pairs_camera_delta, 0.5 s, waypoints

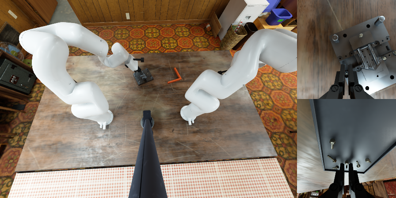R 711 -149 863, 34 55 76, 57 -76 30, 8. L -89 -262 881, 48 30 83, 5 93 -36, 6. Camera 782, 0 -36 -93

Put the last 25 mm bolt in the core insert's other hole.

R: position x=+0 y=+1 z=+2 rotation rx=+0.1 ry=-0.4 rz=+0.0 grip=+1 | L: position x=+1 y=-1 z=+2 rotation rx=-0.1 ry=+0.4 rz=-0.4 grip=-6
